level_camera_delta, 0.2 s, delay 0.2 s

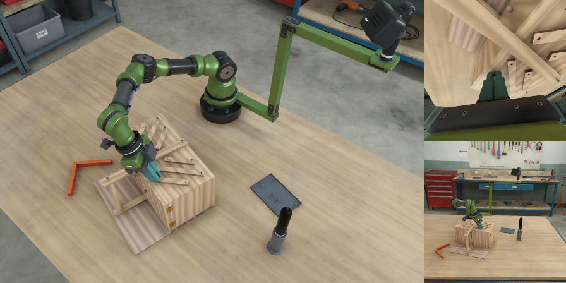R -164 794 558, 34 94 -5, 16 0 99, 6. Camera 1745, 0 76 65, 100 0 0

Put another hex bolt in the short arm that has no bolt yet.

R500501500500500500515
